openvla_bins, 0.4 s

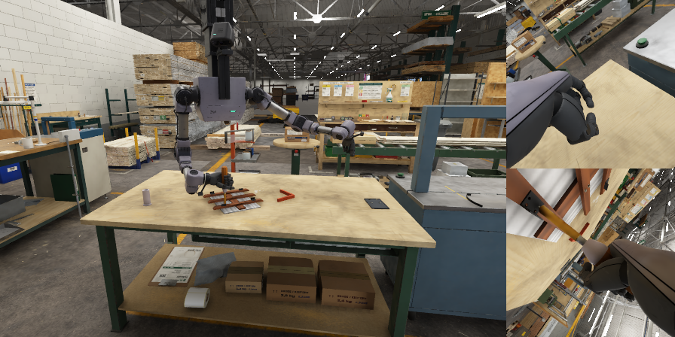R -99 91 1492, 90 21 -38, 40 -11 91, 0, tips 35 62 104, 21 37 69, 5 36 69, -11 31 64, -25 29 62. L 642 -75 1803, 12 98 13, -32 16 -93, 1, tips 16 -35 108, 22 -58 110, 5 -43 74, -11 -40 66, -27 -38 59. Base. Camera 1384, 0 -97 -26

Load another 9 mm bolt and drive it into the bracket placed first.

128 129 129 128 128 127 0 128 128 128 128 127 128 128 128 127 128 127 128 128 128 128 128 128 128 128 128 128 4 128 128 128 128 128 128 128 128 128 128 128 128 128 128 128 128 128 128
